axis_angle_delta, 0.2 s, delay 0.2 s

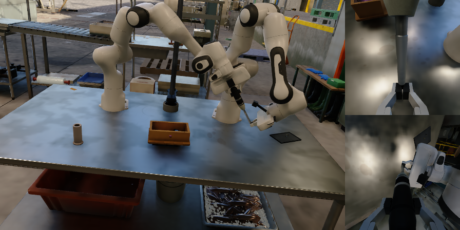R 307 332 1020, 13 56 -82, -2 83 56, 34. L 331 447 865, -17 -74 -65, -97 22 1, 2. Camera 1668 50 1460, -91 -2 -40, -6 99 9

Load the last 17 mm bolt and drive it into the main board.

right position: -0.2 -0.3 0.7; rotation: 0.93 -0.38 0.00 0.2; gripper: 2.4
left position: 0.0 0.0 0.1; gripper: 0.0
